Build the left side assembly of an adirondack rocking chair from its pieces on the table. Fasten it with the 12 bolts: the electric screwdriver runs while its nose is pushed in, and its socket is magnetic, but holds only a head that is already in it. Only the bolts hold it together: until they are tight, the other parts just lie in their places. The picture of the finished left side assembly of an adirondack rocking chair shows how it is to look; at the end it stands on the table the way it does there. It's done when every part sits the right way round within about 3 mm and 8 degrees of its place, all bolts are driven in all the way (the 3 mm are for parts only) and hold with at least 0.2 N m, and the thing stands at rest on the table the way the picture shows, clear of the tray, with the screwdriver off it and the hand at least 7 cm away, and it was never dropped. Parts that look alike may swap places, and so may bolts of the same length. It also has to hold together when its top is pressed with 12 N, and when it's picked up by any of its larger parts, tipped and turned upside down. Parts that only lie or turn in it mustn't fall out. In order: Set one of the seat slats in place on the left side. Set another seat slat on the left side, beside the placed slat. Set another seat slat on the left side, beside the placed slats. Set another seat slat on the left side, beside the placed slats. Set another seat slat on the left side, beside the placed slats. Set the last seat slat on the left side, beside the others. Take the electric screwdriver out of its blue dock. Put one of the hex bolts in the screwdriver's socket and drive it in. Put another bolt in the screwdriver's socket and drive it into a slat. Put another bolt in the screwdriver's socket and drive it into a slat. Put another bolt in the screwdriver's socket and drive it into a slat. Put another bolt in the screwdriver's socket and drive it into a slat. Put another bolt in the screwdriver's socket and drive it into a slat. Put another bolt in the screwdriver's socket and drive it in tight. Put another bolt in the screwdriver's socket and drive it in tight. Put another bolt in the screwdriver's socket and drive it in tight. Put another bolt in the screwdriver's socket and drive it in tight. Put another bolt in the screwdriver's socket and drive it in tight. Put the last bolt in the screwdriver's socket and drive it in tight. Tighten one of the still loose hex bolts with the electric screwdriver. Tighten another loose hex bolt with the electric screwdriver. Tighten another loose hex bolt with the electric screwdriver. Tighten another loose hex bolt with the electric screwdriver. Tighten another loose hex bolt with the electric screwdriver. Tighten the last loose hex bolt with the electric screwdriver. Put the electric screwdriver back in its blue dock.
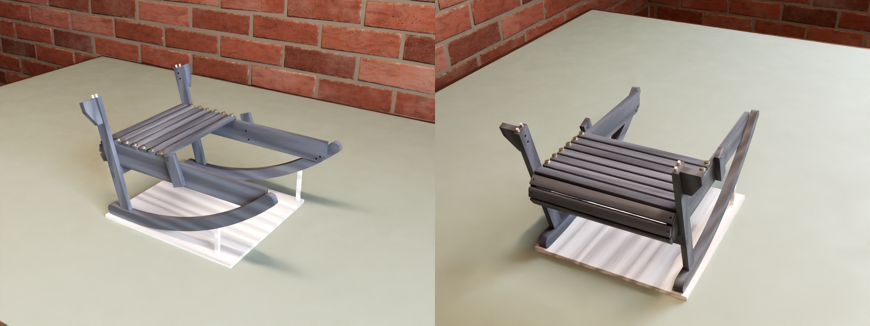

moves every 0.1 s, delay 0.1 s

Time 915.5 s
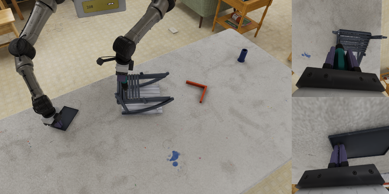C550 R377765422513599495532500595002e336688492 L469693443482598502502499600030e519632511

L500500500
L500501500
L500503500
L500505500
L500505500
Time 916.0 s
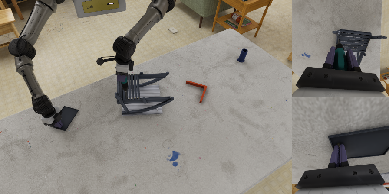C550 R377765422513599495532500595002e336688492 L469694442482598502502498600030e519633510

L500504500
L500504500
hold
hold
hold
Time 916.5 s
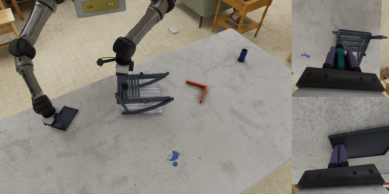C550 R377765422513599495532500595002e336688492 L469694442482598502502498600030e519633510

hold
L500504500
hold
hold
L500503501
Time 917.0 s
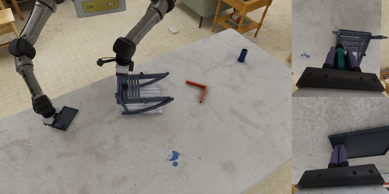C550 R377765422513599495532500595002e336688492 L469694442482598503502498600030e519633510

hold
L500502501
L500499500e499496500
L500499500
L499500500
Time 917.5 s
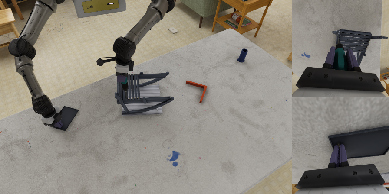C550 R377765422513599495532501595002e336688492 L469694442482598502502498600030e519632510

hold
hold
hold
hold
hold
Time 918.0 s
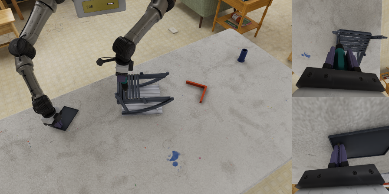C550 R377765422513599495532501595002e336688492 L469694442482598502502498600030e519632510

hold
hold
hold
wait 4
L500500500
R500499500 L500501500
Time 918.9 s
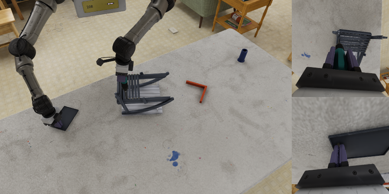C550 R377765422513599495532501595002e336688492 L469694442482598502502498600030e519632510

R500496500 L500503500
R501489500500501499500 L500504500
R502481502501503499500 L500505499
R505474506504507498500 L500505500
R509470510507511497500
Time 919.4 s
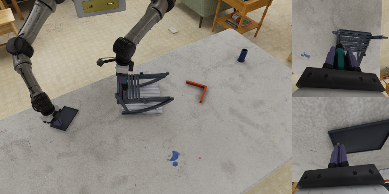C550 R378757424515599496537498593002e332685493 L469695442482598502502498600030e518633510

R514470515510516497500 L500504500
R517472518513520497500
R521475522515524496500e496492498
R524477525517527496500 L500504501
R524481526519527498500
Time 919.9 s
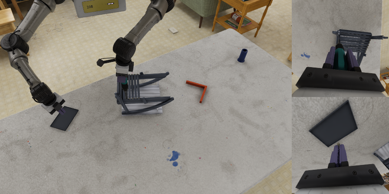C550 R388742434523596512569475568002e329681492 L469695442482598502502498600030e519633510

R525484526520527500500 L500504500
R526487525521526501500 L500504500
R525489525521525502500
R524492526522525504500
R523494526522524506500 L500504500
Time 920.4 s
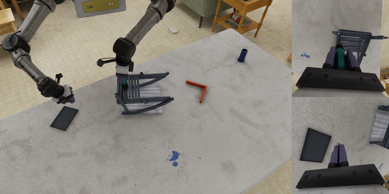C550 R402736448532588535591461513002e332682492 L469695442482598502502498600030e519633510

R522497525522522508500e509503497
R522500524521521509500
R521503523521520510500 L500504500
R520506523522519511500 L501504500
R518507520519516510500
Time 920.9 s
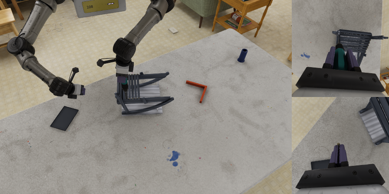C550 R413736461536576555592483464002e338686490 L469695442482598503502498600030e519633510

R515507517516513508500
R510506512511509506500 L500504500
R505505507506505504500
R502503503503502502500
hold
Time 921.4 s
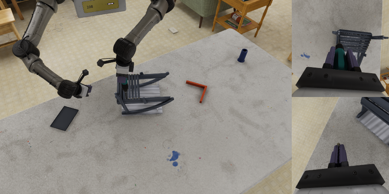C550 R418739467537569563586500449002e342689490 L469695442482598502502498600030e519633510

R500500500
L500503500
L500500500
L500498500
L500499500
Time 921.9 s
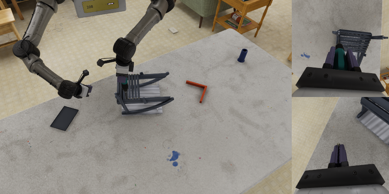C550 R418739467537568563586500449002e342689490 L469695442482598502502498600030e519633510

hold
L500500500
hold
hold
hold
